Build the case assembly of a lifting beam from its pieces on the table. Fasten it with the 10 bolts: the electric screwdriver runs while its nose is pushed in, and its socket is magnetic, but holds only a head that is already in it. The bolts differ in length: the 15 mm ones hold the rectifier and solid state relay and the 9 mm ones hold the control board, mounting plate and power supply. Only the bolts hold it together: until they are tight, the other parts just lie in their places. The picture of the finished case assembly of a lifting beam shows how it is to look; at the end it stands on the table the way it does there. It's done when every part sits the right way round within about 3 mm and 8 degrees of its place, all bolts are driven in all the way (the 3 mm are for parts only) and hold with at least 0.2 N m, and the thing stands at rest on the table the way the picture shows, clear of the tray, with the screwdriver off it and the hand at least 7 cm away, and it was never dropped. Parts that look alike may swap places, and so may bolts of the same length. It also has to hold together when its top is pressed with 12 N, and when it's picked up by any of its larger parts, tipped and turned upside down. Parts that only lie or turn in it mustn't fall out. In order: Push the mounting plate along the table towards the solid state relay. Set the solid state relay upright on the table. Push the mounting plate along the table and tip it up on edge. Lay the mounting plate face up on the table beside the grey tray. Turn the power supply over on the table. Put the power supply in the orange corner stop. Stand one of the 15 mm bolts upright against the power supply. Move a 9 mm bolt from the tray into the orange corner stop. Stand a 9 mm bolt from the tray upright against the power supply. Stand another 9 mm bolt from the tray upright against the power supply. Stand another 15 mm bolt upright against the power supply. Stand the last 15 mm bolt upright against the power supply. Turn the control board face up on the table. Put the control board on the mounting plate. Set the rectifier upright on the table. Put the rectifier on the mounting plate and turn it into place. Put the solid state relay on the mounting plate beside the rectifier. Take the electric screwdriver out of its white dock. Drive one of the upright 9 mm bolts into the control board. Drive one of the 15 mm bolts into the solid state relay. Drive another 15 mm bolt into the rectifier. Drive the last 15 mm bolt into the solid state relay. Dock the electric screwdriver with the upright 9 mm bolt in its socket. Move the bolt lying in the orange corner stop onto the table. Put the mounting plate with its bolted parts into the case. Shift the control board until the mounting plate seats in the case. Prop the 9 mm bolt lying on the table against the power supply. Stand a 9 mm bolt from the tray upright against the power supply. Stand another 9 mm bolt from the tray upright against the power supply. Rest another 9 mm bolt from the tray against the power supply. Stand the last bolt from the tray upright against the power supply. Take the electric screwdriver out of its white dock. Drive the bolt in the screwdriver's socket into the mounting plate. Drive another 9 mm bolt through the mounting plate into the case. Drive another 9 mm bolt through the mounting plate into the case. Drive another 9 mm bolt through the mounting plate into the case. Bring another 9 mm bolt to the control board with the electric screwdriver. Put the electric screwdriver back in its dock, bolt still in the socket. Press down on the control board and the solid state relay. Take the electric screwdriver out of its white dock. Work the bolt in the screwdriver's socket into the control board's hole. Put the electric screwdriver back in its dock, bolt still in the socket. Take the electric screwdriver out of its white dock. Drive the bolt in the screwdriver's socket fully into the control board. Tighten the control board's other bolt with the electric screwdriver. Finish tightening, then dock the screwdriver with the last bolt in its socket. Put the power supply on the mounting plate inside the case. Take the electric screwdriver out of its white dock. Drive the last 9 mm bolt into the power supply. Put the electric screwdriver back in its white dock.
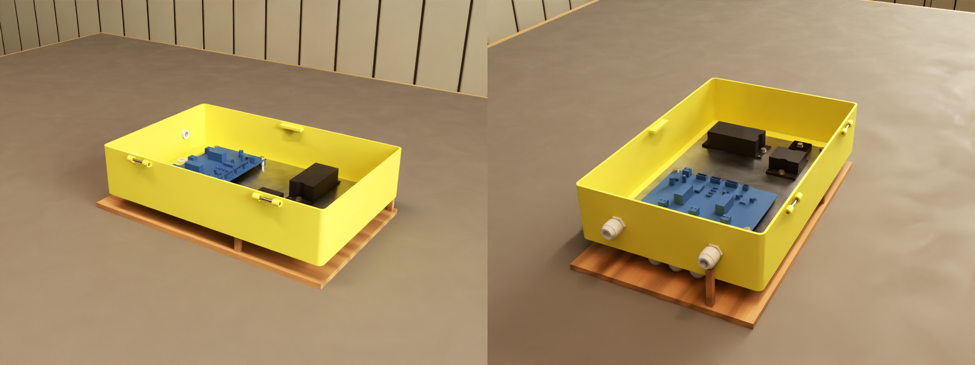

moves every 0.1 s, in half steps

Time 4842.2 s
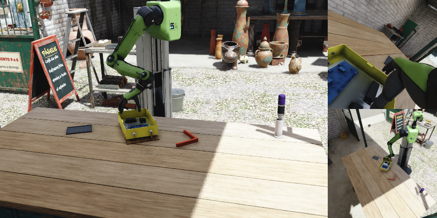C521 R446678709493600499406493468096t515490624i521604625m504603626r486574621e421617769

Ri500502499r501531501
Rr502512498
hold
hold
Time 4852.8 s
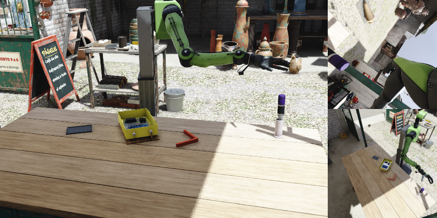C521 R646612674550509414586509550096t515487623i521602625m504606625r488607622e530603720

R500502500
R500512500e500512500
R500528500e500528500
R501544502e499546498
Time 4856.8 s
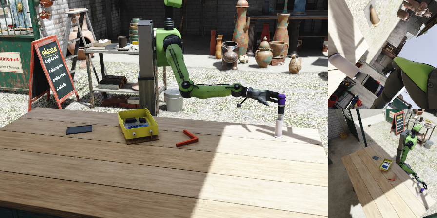C521 R645659674550509414586509550096t515487623i521602625m504606625r488607622e530650720

hold
hold
hold
R500500500
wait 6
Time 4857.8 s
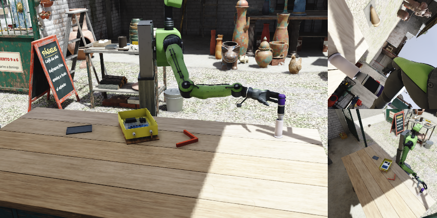C521 R645659674550509414586509550096t515487623i521602625m504606625r488607622e530650720

hold
hold
hold
hold
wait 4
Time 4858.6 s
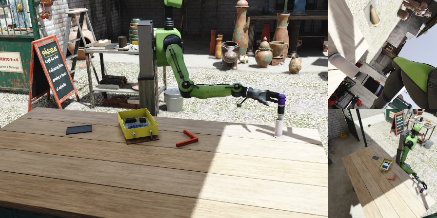C521 R645659674550509414586509550096t515487623i521602625m504606625r488607622e530650720

hold
hold
hold
hold
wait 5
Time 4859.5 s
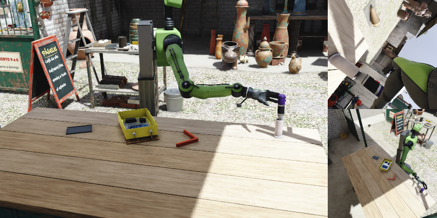C521 R645659674550509414586509550096t515487623i521602625m504606625r488607622e530650720

hold
hold
hold
hold
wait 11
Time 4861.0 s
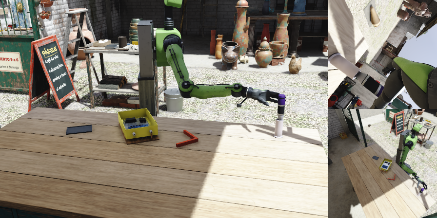C521 R645659674550509414586509550096t515487623i521602625m504606625r488607622e530650720

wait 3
R504498494499502498500
R514494478500504496500
R522494463502508495500
R528502451503514496500
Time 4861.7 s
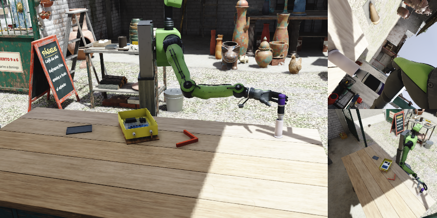C521 R648658670547508412588507548096t515487623i521602625m504606625r488607622e534650721

R530510446502516499500
R528514447500514500500
R523512451500512500500
R517508457500510500500
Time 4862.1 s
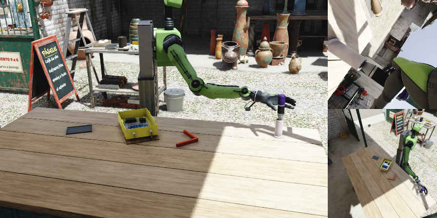C521 R653661660540508409591506540096t515487623i521602625m504606625r488607622e547648726

R512506465500508500500
R510504473500506500500
R507504481500504500500
R506502488500504500500
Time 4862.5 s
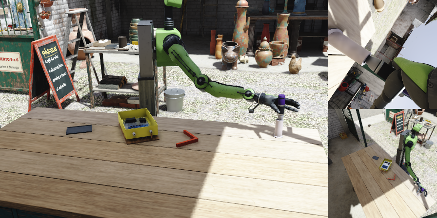C521 R655662653534508406594506535096t515487623i521602625m504606625r488607622e555644728

R503502492
R501502493
R501500493500502500500
hold
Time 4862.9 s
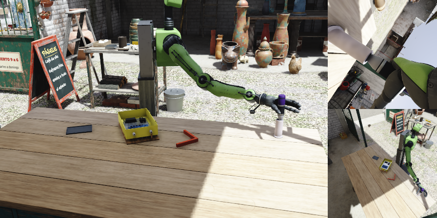C521 R656662651533508406594506533096t515487623i521602625m504606625r488607622e558643729

R500500500
hold
hold
hold
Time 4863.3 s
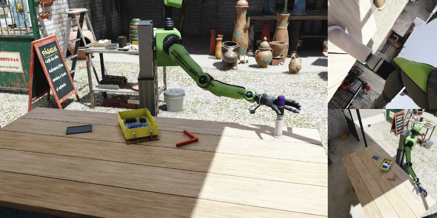C521 R656662651533509406594506533096t515487623i521602625m504606625r488607622e558642729

Rt501503501i500499500m500499500
Rt506518504i500466499m501479499r500490501
Rt513546500i499440476m501445480r500458496
Rt514566485i499445446m501438454r502435468
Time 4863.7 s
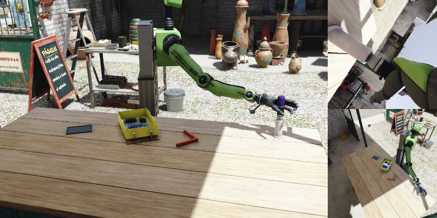C521 R656662651533509406594506533024t525518626i521550614m504565615r487578621e558642729

Rt512553481i499477444m501460443r503444444
Rt507530483i500500466m501487464r502475445
Rt504515488i500503487r501496472
Rt500511490i500503488m500500490r500501489
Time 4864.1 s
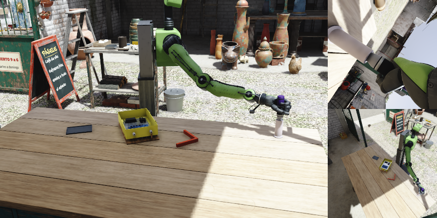C521 R655662651533509406594507533000t534558608i520538576m505539576r490535573e557643729

Rt501508490m500501489r500502488
Rt500511489i501504487m500501488r500502486
R505498497t502509493i501505485m500502487r500503485
R505494497t501509494i501506485m500502486r500504484
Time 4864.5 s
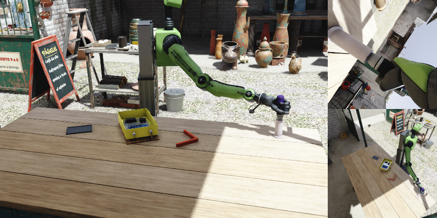C521 R655662651533509406594507533000t534561602i520538575m505538575r490534571e557643728

R505484497t501509495i501506484m500503485r500505483
R507470497500502500500t501510494i501507483m500504484r499506483
R507452497500504500500t501511494i501506483m500504483r499507482
R506430499500506500500m500505483
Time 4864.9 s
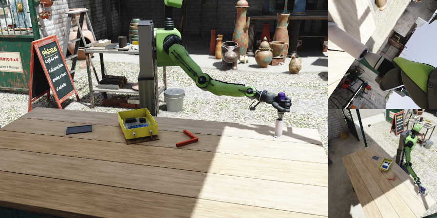C521 R656657651531509405594509532000t535562602i520538575m505538574r490534570e556643728

R504418498500508500500t500512493i501506483m500505482r499506481
R503412496499508498500i501506482
R503412496501508497500t500511494m500505481r500506481
R500414496501508497500r500506480
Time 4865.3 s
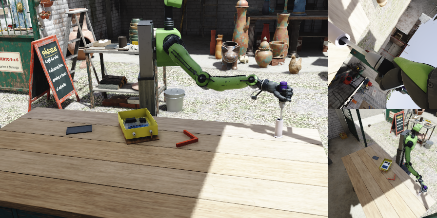C521 R656642652526509404596511527000t535561603i520537574m505537573r491534570e556640726

R498424496500506496500t499512494i501506482
R495442504500504496500m501505481r500506479
R491462518t498512493i501506481
R488474535501498497500m501505480
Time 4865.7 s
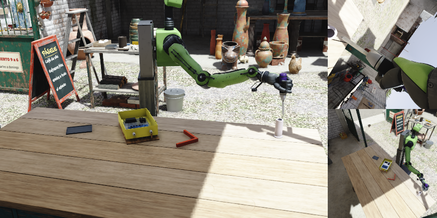C521 R654632654524508403596510525000t536563603i520537574m506536573r491532569e556638725

R487484542m500505480r499508479
R492490530500498500500i501506481
Rt497512492m500505480r499508478
Ri500506480
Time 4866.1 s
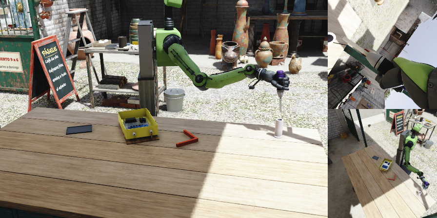C521 R653631658526508404596510526000t536564603i520537573m506535572r491531568e552640723

Rm500506479
R500500504502500499500
Ri501506479
hold
Rm500506479
